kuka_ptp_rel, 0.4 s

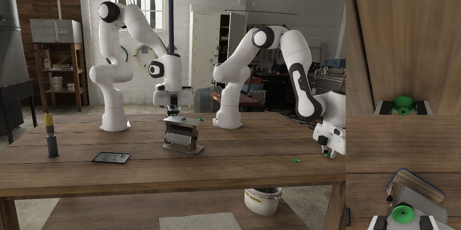R joints 27 -5 25 152 4 32 49, 323 -25 171, 0 1 -100, 0 100 1, 41. L joints -24 37 -7 117 11 26 50, 556 671 20, 0 0 -100, 100 0 0, 29. Camera 1491 -138 473, -96 9 -27, 9 100 1

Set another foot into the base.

R: PTP_REL {A1 12.66, A2 -6.62, A3 -15.56, A4 4.31, A5 32.51, A6 -7.86, A7 -31.46}
R: GRIP(44.6)
L: PTP_REL {A1 -1.74, A2 -8.18, A3 4.41, A4 6.08, A5 4.64, A6 5.84, A7 -2.10}
L: GRIP(22.1)
